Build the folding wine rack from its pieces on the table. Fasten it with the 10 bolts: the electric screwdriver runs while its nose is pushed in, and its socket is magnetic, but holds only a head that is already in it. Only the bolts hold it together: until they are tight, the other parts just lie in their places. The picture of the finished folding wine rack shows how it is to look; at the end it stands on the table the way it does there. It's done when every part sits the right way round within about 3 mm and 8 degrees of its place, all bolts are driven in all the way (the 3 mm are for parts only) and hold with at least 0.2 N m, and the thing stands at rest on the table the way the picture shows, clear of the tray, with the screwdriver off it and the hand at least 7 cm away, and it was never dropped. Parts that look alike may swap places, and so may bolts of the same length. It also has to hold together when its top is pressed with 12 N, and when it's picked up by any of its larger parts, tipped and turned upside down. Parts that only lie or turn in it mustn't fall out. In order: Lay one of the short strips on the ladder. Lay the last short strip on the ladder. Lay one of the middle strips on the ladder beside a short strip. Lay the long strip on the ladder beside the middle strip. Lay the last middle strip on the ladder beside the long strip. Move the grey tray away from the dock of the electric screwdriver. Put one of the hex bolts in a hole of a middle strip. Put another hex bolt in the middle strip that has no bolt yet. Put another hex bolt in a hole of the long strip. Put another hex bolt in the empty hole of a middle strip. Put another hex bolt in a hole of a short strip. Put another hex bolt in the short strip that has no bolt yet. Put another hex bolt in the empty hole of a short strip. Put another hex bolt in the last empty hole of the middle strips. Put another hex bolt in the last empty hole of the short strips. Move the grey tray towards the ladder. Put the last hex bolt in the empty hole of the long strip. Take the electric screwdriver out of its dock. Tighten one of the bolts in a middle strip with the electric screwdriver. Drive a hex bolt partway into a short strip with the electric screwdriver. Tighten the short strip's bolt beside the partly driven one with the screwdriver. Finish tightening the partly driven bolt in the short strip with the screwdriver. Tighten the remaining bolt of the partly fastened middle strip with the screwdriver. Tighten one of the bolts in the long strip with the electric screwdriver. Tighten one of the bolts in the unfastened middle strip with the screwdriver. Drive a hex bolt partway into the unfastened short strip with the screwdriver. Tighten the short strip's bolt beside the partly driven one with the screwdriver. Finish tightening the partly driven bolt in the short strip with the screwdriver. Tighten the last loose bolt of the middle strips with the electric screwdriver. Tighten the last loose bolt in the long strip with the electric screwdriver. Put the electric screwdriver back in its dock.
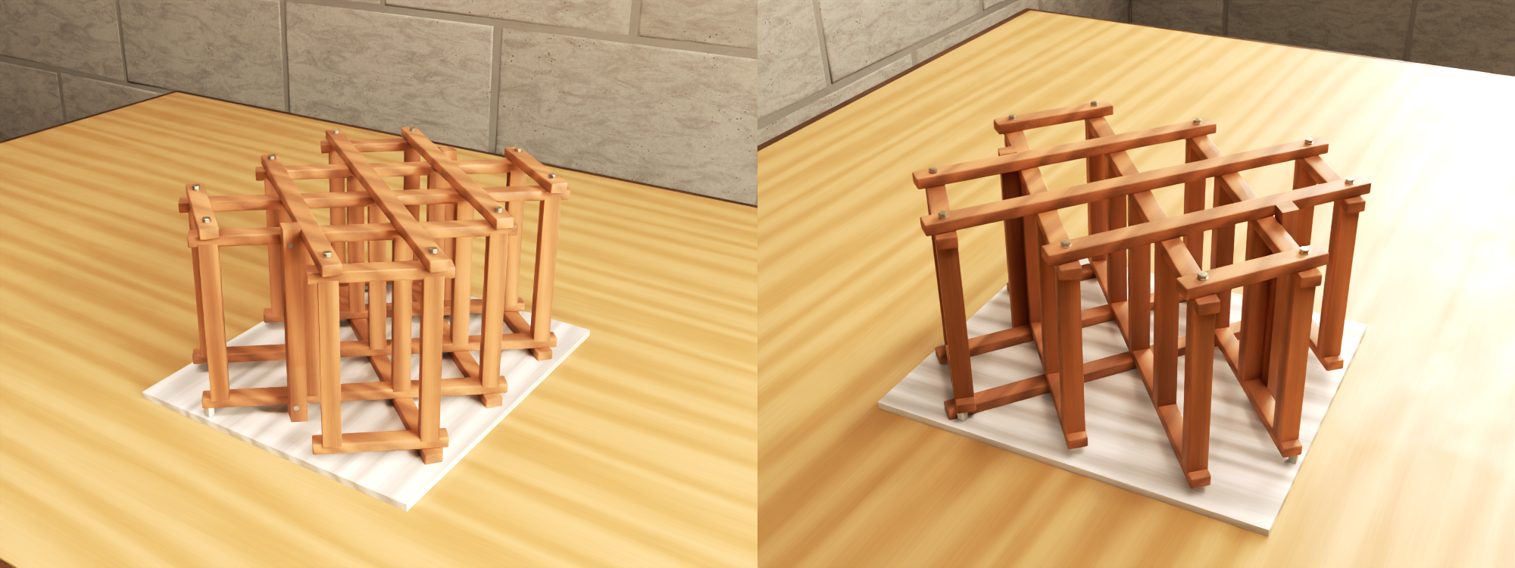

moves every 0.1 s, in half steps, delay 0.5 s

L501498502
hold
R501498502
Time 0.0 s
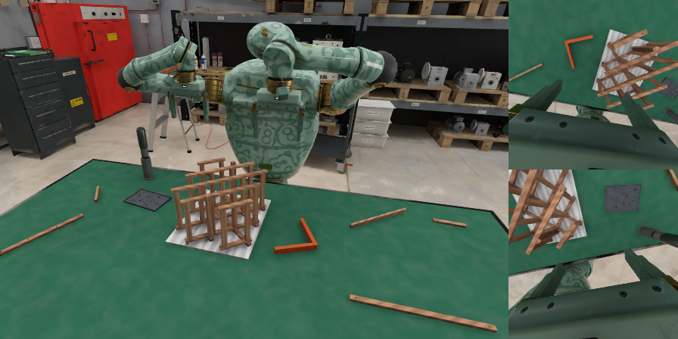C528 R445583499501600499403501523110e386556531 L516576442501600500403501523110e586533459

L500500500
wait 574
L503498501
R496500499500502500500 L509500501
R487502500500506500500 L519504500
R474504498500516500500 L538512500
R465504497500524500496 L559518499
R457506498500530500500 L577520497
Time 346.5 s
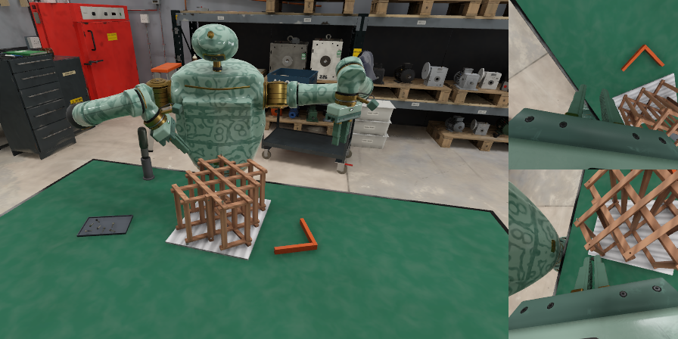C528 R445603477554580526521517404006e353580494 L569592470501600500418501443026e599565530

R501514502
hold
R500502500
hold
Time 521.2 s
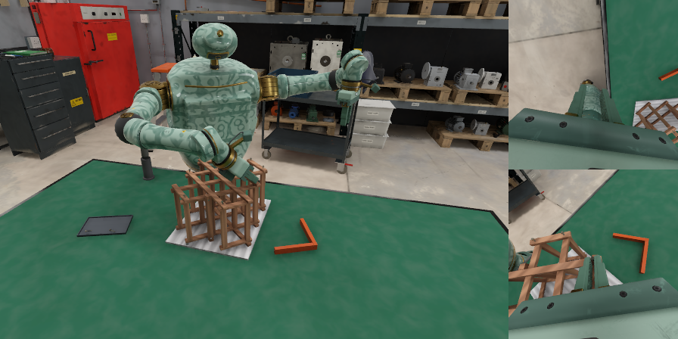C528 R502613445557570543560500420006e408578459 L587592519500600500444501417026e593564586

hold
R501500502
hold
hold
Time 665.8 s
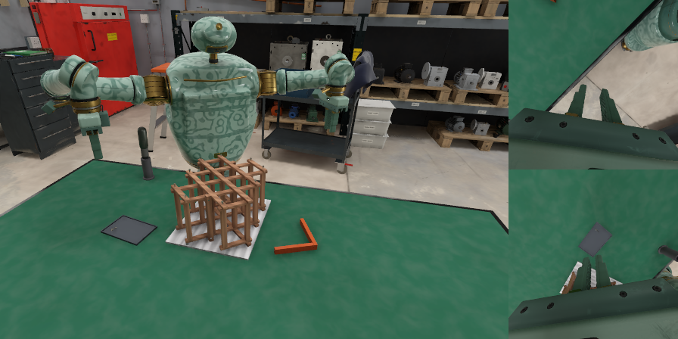C528 R393591435499600499458501591010e346554486 L571593506501600499468501595026e592558572

R530506513499568498500
R530504513499566498500
R529502516499564498500
R525504517499560498500e508500493
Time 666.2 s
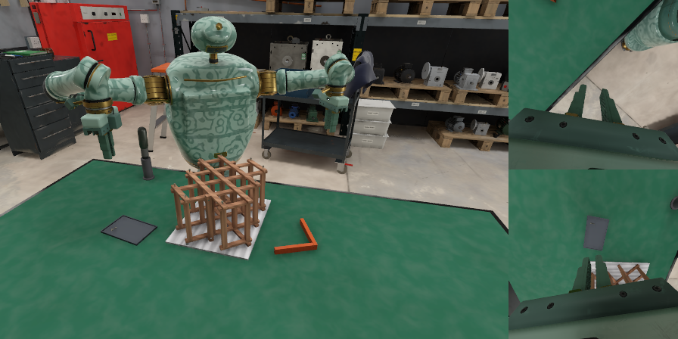C528 R400591437498600498507502600010e348555484 L571593506501600500468501595026e592558572

R522504514500554500500
R521502512500548500500
R518502511499542498500
R513502508499534498500
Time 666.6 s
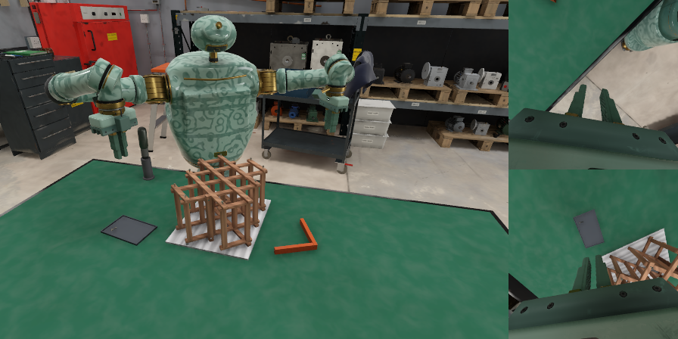C528 R407593440498600499555502584010e351556482 L571593506501600500468501595026e592557572

R509502508499526498500
R506502506502518499500
R504500505502512499500
hold
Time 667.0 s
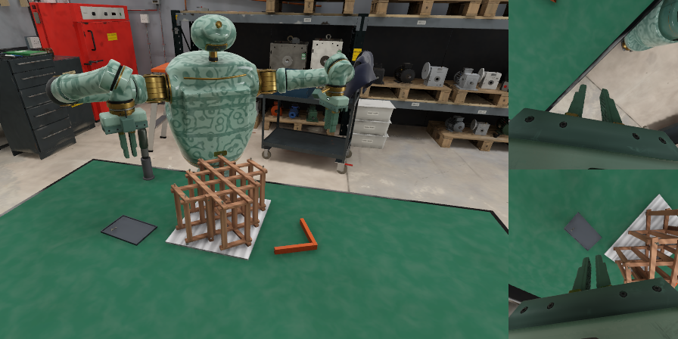C528 R412593443498600500584502555010e353556480 L571593506501600499468501595026e592557572

hold
hold
hold
hold
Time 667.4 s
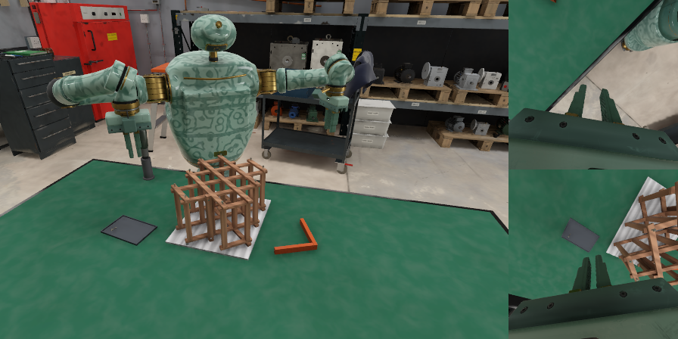C528 R414594444499600500593501536010e353557479 L571593506501600499468501595026e592557572

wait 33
R500500500
R498502501498496501500
R496506499498492501517
R488512496500484500500
R481518494500478500533
R480524492500472500500
R480528492500468500518
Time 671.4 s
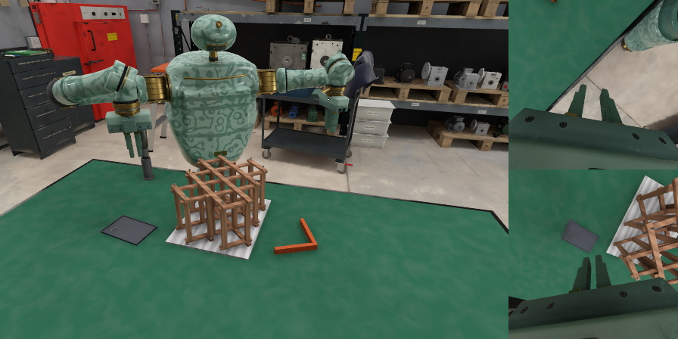C528 R414594444499600500594501535010e353557479 L571593506501600499468501595026e592557572

R480532490500466500500
R480534490500466500518
R480538492500466500500
R481544494500466500518
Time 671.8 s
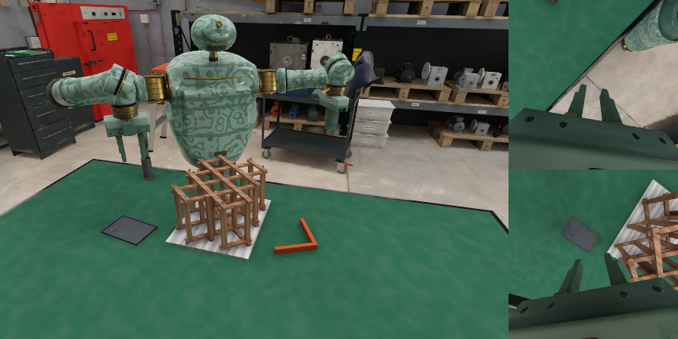C528 R412597443499600499588501547044e351559481 L571593506501600499468501595026e592557572

R480554496500466500500
R477564495498466501511
R477572493497468499500
R478578491499472498500
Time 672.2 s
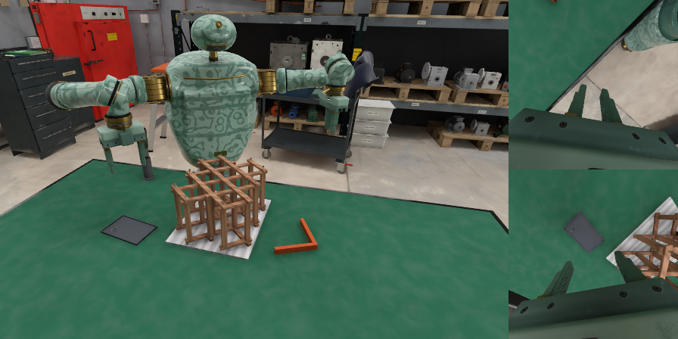C528 R408604441499600500576501565080e349560482 L571593506500600499468501595026e592557572

R483586493500478500500
R490586495500484500500
R495582497
R497572499498496501500
